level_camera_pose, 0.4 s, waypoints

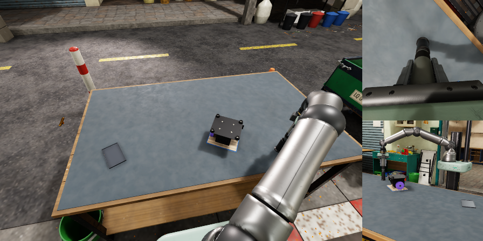R 579 681 582, -3 100 2, -57 0 -82, 35. Base. Camera 841, 0 71 70, 100 0 0
R645670396497600502443500418035 B500500500

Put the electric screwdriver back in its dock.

R644671395497600503443501418026
